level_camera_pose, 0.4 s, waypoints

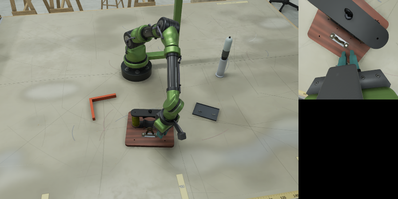R 51 841 619, -14 98 16, 72 -1 69, 13. Camera 1652, 0 72 70, 100 0 0
R513710405486598516572499569013

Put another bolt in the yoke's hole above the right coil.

R537708405519597518545475586018
